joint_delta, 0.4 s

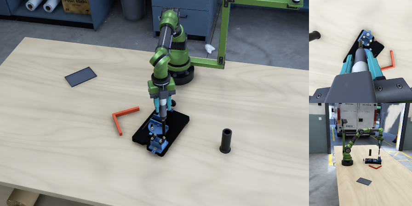R joints -4 32 3 61 -33 103 -52, 503 52 264, 4 2 -100, 44 -90 0, 34. Camera 1487 334 1287, -68 -22 -70, -26 97 -5

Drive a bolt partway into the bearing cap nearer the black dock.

R504491503543519456519466
